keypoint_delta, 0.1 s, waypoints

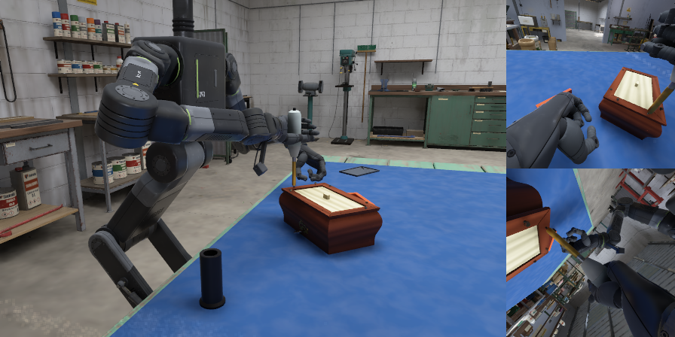R 165 161 1022, 98 7 20, -21 18 96, 0, tips 18 66 115, 21 78 126, 5 43 122, -12 59 120, -28 65 109. L 169 322 1134, -23 75 -62, -94 0 35, 1, tips 18 -35 106, 18 -59 108, 7 -43 74, -10 -41 66, -21 -39 60. Base. Camera 401, 0 24 97, 100 1 0

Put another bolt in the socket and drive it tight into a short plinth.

R502499499500502501500501502t501519487i500495500m501492495r500500500l499500500 L499500501505500498497500501t500499500i500500500m500500499r500500499l500500500 B500500500
